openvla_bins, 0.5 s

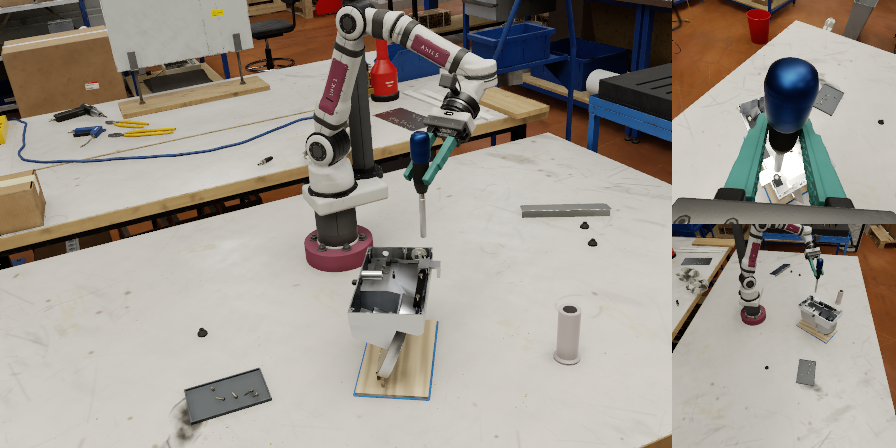R 148 -87 1190, -51 80 -30, -74 -24 63, 30. Camera 818, -10 -89 -45

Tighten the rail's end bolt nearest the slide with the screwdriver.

128 130 130 128 128 128 0
